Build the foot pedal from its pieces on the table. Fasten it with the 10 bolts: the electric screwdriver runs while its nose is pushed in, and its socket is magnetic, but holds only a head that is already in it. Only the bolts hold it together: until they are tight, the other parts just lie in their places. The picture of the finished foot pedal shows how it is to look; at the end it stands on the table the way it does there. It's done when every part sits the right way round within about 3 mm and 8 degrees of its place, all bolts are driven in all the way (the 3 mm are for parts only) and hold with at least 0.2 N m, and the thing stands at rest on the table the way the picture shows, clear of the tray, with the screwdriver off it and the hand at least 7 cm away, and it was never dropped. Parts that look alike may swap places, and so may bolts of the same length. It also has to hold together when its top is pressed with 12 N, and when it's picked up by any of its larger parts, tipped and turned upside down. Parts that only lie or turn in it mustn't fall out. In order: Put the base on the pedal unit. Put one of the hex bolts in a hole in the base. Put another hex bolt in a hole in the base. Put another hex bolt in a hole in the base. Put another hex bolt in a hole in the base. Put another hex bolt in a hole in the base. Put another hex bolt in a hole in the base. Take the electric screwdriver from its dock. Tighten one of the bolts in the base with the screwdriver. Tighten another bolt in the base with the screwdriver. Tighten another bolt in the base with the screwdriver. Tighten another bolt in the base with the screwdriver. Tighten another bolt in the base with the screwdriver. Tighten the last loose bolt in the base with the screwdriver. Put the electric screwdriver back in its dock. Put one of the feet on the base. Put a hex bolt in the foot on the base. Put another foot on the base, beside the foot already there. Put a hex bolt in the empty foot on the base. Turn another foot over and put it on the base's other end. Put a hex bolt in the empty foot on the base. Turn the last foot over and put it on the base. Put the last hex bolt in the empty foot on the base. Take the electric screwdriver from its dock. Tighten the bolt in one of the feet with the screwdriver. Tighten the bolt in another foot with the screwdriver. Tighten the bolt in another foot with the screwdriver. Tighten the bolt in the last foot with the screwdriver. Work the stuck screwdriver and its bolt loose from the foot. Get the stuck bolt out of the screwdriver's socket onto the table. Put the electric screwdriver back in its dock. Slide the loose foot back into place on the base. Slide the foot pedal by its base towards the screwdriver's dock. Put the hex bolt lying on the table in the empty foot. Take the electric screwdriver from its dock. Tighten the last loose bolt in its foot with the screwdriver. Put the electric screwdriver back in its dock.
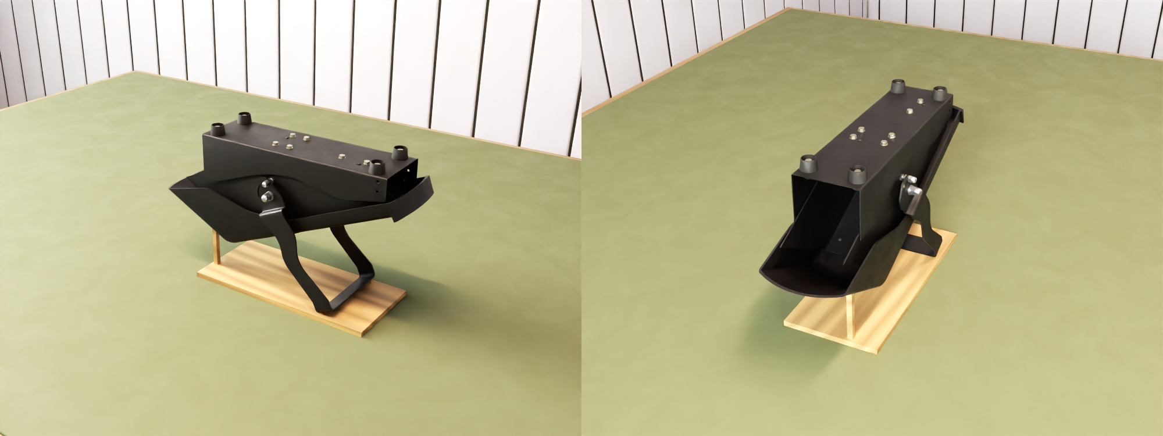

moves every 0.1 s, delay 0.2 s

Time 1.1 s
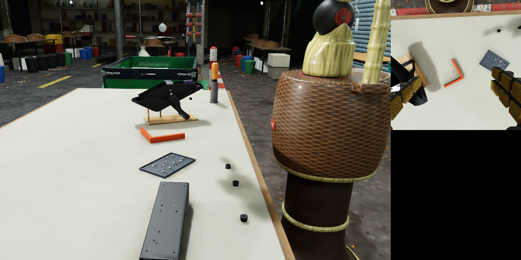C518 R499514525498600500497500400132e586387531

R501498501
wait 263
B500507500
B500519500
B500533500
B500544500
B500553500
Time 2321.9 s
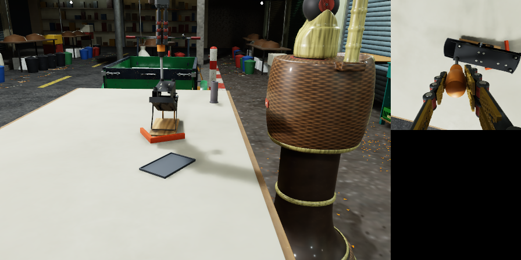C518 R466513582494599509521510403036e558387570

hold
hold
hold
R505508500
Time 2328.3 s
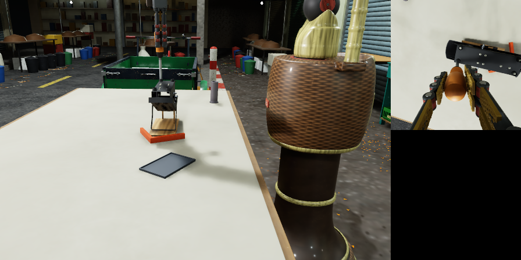C518 R465515581497599516521516403036e554390568

hold
hold
hold
hold
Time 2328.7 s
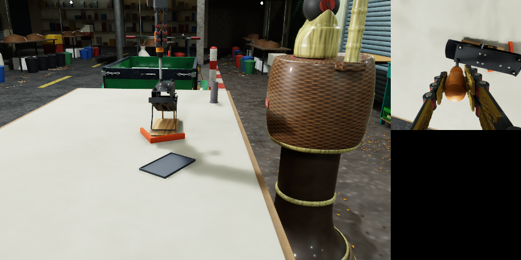C518 R465515581496599515521515403036e555389568

hold
hold
hold
R503506497503500498500
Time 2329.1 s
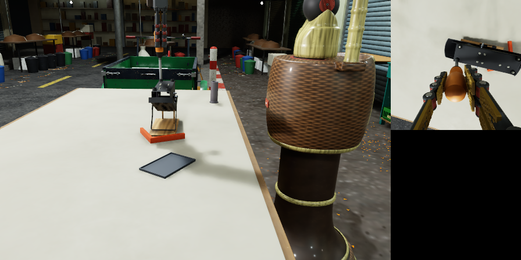C518 R465515581495599513521514403036e555389568

hold
R503506497503500499500
R503506497
R503506497503500499500
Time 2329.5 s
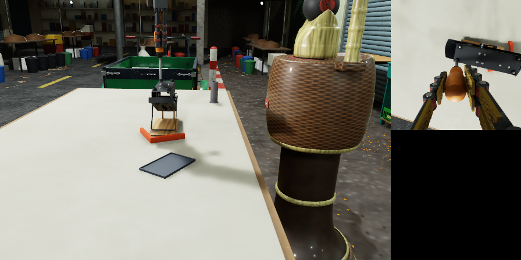C518 R465516580496599515521516403036e555389568

R504506496
hold
R503506497
hold
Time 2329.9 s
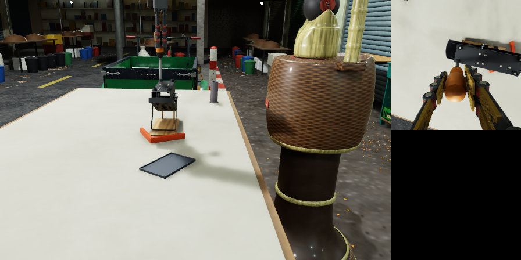C518 R466516580496598517520518404036e555390567

hold
hold
R503506497501499500500
hold
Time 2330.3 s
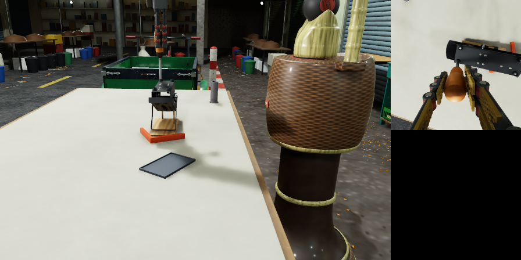C518 R466516580497598517520518404036e555390567

hold
hold
hold
hold
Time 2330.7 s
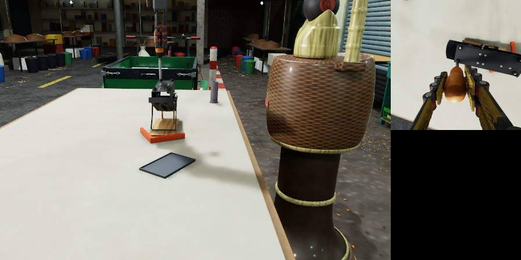C518 R466516580496598518520518404036e555390567

hold
hold
hold
hold
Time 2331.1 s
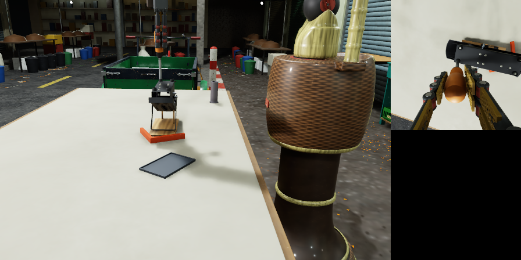C518 R465516580496598517521518404036e555389567

hold
hold
hold
hold
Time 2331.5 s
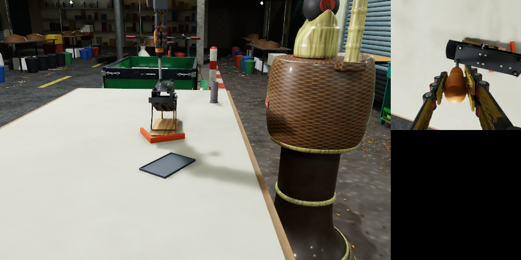C518 R466516580496598517520518404036e555389567

hold
hold
hold
hold
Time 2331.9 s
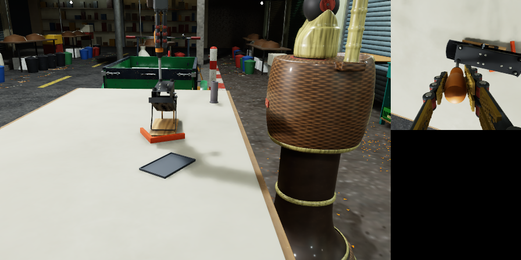C518 R466516580496598518520518404036e555389567

hold
R503505496502500500500
R503505495503500500500
R503505494
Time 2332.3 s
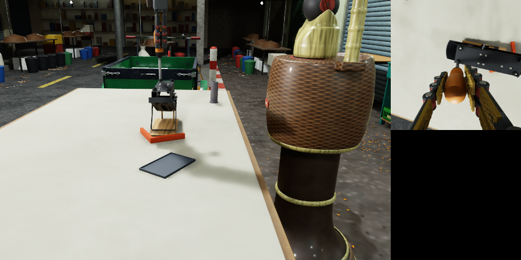C518 R466516580496598518520518404036e555390567

R503505495502500499500
R503506495503500498500
R503506496502499499500
hold
